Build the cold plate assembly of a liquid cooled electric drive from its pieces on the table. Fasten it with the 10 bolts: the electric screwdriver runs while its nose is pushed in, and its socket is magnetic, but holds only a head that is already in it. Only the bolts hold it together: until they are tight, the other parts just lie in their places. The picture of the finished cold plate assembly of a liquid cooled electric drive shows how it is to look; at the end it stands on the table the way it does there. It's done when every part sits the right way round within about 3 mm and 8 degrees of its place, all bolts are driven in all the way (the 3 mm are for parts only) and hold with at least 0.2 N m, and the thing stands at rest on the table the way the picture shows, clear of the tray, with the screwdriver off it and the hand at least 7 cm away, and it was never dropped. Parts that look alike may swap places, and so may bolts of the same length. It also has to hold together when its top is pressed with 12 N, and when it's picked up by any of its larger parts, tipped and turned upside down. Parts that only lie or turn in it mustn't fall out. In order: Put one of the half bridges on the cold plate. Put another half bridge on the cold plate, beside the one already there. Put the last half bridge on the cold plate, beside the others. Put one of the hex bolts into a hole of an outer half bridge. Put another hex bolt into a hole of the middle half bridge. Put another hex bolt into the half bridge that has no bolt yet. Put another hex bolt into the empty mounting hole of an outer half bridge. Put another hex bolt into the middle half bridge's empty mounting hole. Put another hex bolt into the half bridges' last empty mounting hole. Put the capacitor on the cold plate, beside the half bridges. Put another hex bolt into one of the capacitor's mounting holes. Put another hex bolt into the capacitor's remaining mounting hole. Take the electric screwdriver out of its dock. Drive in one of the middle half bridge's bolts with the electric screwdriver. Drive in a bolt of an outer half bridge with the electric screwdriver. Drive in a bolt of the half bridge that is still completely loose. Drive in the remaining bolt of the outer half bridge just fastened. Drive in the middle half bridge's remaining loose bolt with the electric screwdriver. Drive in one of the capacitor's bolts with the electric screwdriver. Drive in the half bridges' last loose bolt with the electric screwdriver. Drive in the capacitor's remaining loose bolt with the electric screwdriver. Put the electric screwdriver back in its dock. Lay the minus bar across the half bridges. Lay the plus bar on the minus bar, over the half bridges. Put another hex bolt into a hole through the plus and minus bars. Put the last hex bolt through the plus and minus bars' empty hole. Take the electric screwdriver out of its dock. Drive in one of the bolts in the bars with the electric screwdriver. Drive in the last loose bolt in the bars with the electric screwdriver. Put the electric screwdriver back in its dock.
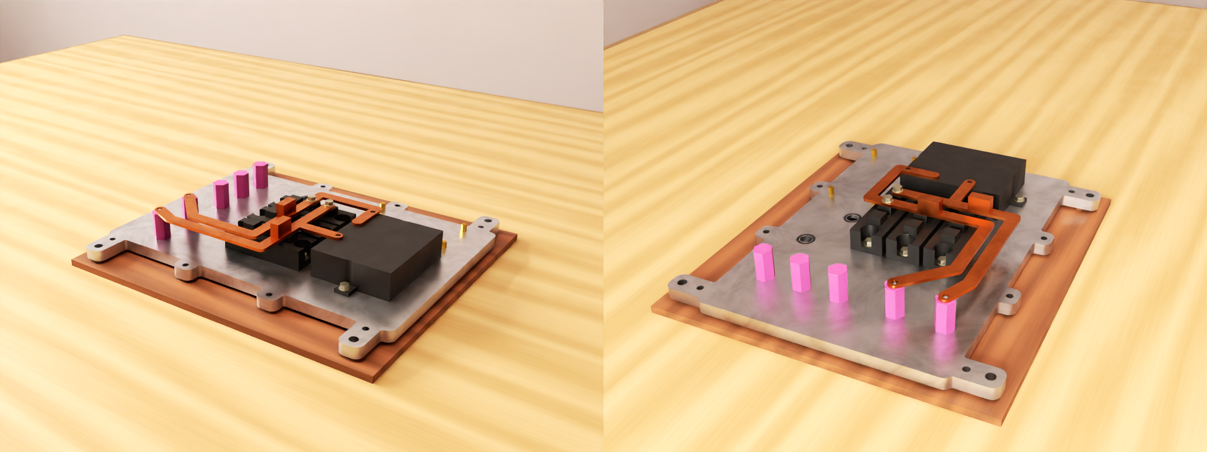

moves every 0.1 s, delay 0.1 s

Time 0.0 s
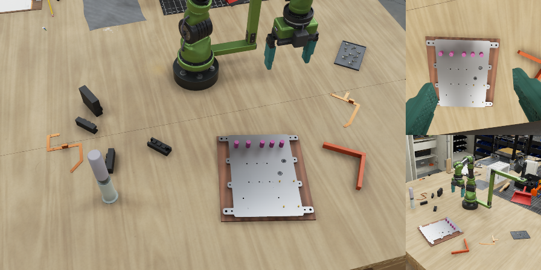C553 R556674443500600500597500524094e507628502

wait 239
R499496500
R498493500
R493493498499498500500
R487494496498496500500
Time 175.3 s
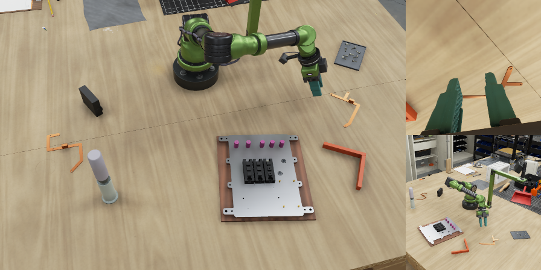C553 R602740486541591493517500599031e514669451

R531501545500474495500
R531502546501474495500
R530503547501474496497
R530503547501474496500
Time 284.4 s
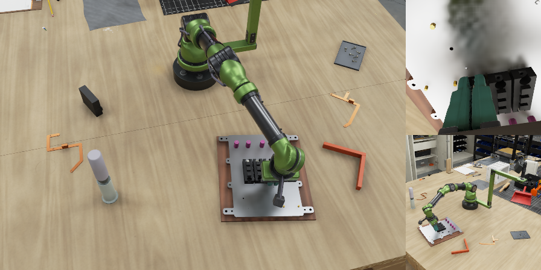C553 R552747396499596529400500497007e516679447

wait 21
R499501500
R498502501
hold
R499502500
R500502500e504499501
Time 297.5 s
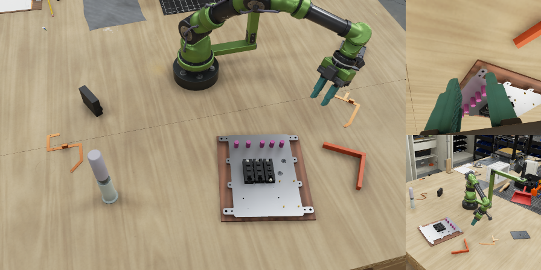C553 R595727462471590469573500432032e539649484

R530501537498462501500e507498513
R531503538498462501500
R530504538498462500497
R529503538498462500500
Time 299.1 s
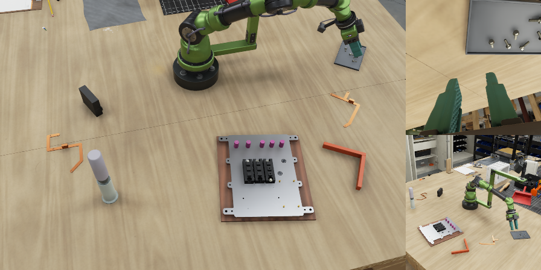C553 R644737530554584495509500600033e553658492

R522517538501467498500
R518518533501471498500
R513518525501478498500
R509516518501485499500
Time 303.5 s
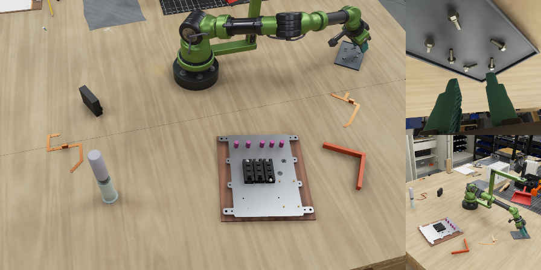C553 R655749549550582527452500588033e564680492

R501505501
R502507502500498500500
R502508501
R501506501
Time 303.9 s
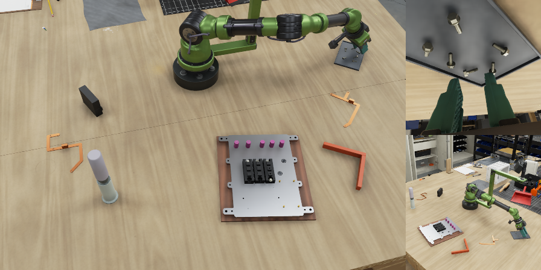C553 R656752550550582528450500587023e565683492

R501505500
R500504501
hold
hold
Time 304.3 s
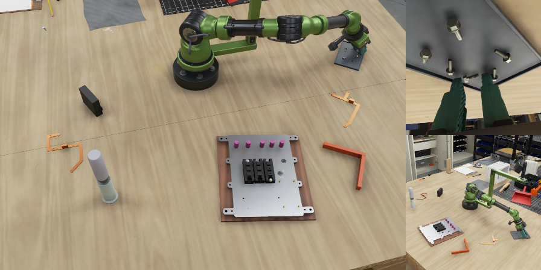C553 R656754550550582528450500587023e566684493

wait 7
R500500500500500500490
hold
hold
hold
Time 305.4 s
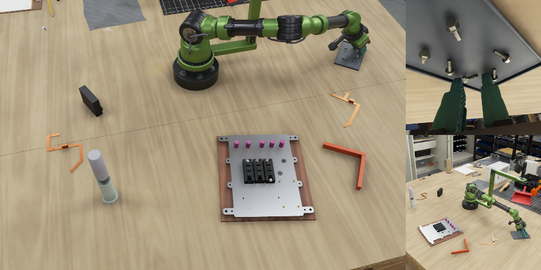C553 R656754550550582528450500587023e566684493

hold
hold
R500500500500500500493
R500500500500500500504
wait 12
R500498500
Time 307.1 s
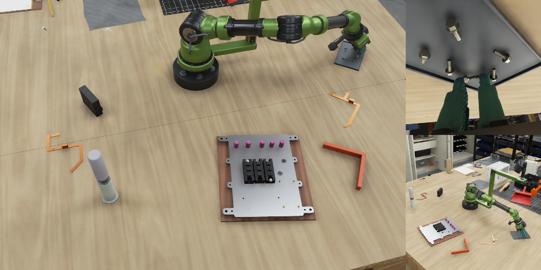C553 R656754550550582528450500587017e566684493

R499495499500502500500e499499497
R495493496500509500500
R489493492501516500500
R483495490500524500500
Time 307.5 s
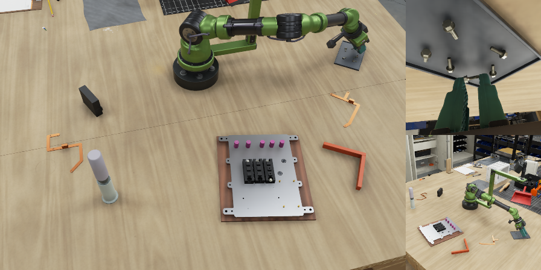C553 R654752549552582524458500591017e565682492

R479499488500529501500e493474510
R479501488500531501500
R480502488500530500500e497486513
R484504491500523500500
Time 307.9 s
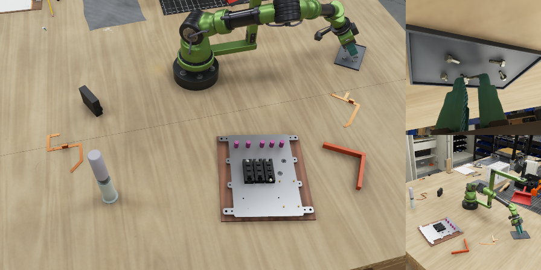C553 R646751544557582501499500600017e562670496

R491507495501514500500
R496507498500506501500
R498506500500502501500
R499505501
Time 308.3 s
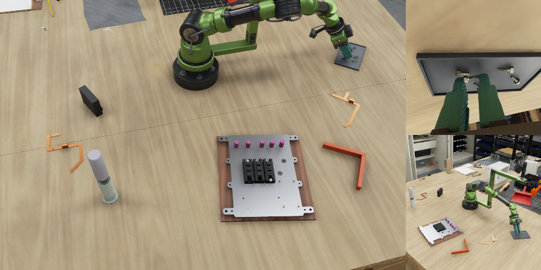C553 R643753542557582490517500599017e562668499

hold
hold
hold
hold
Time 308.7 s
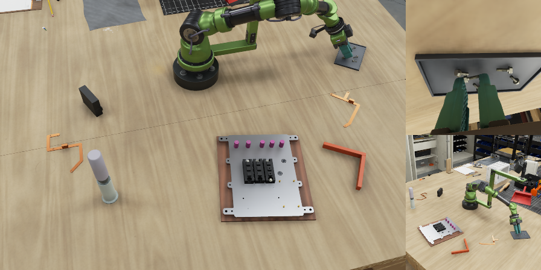C553 R643753542557582490517500599017e562669500

R499505500500500501515
R499505500500500501506
hold
hold
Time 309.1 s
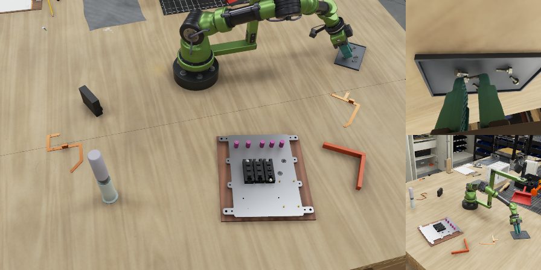C553 R642754542557582490518500598026e562669500

hold
hold
hold
hold
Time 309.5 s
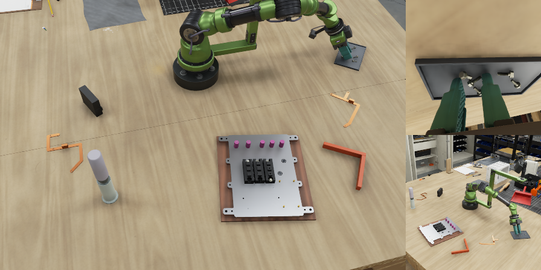C553 R642754542556582490517500599023e562669500

hold
hold
hold
hold
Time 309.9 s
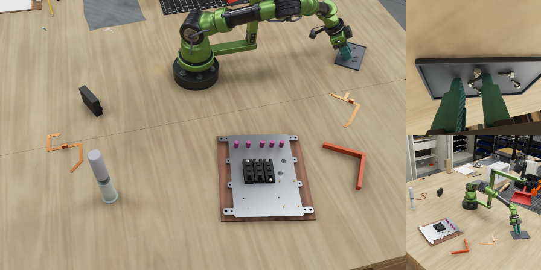C553 R642754542556582490517500599023e562669500

hold
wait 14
R500497500
R499493499
R496491498501503504500
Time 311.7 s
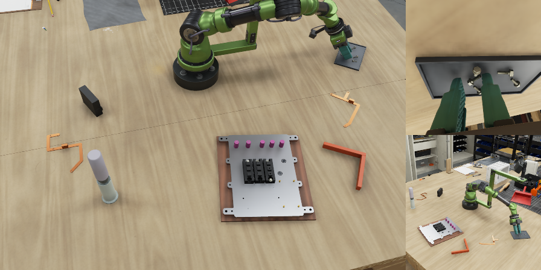C553 R642753542556582490517500599023e562669500

R490490496502507508500
R484490494503512512500
R479491493505516517500
R476494494508520522500
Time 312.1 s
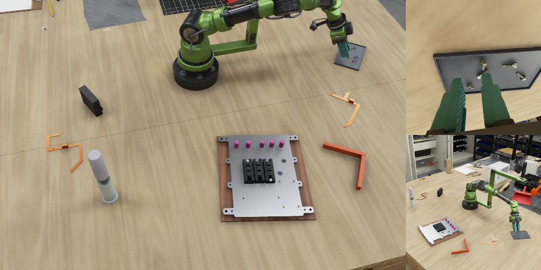C553 R637749540543589487530500595023e560666500

R474498493511523524500
R476500495515525525500
R480499496517526524500e506519488
R485499498519526523500
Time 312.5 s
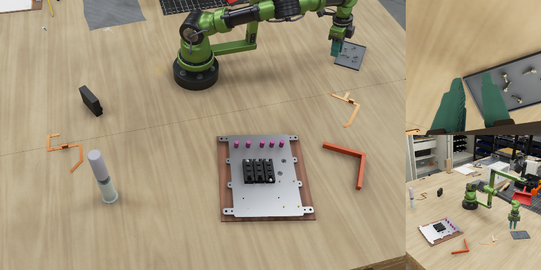C553 R626748538502600500565499576023e562670497

R490499500521525521500
R496498502523525518500
R501498503525526515500
R506497503526526513500
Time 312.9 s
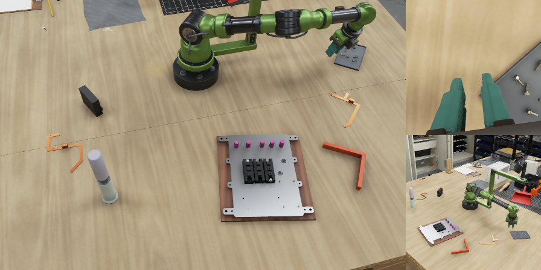C553 R623747539482593532586499550023e563678491

R511496503527526511500e495533470
R517496504528525508500
R522496503528525505500
R523498502526523502500
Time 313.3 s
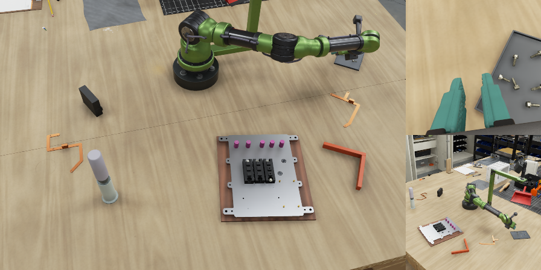C553 R630745540493566575600500510023e560695477

R522502501523520500500
R519506502517516499500
R515508501512511499500
R509507501507506499500
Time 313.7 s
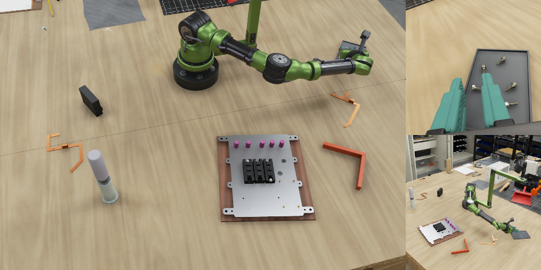C553 R638746541511545589599501487023e557706471

R504507501503503499500
R501505501
hold
hold
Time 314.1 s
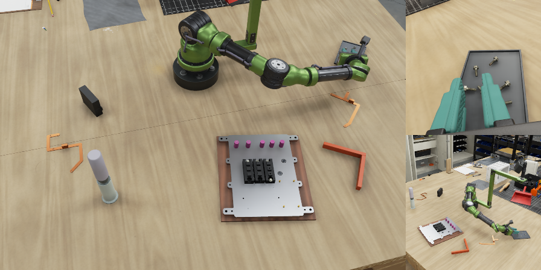C553 R639749541516540590599500483023e556711471

hold
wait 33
R500497500
R500494500499500500500
R499492500494500501500
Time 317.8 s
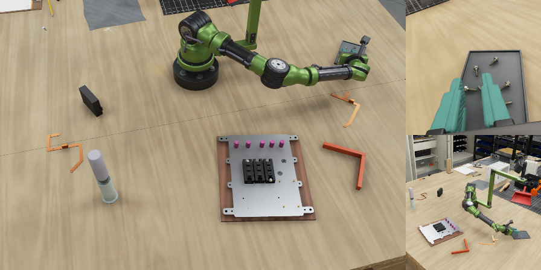C553 R639748541516541590599500483023e556709471

R498492501488500502500e502478501
R497493503482498503500
R496494503477496504500
R495497501473492503500
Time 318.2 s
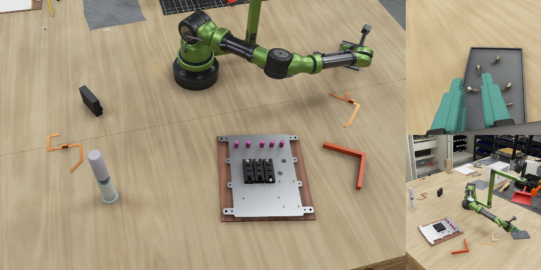C553 R638745542511563577599500486023e559696474

R494501499471487502500
R494503499472480500500
R495502498475474498500
R495501498479468496500
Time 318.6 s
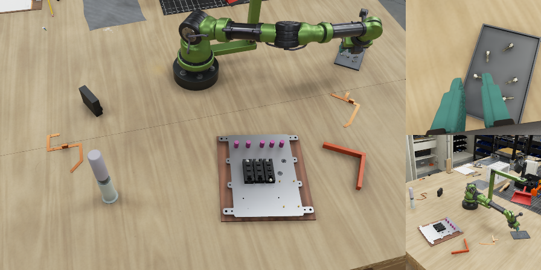C553 R636745541496586550600499508023e564685487

R496501498483465495500
R497501498486464494500
R498501498487463493500e504500524
R499501498489463492500e502501513
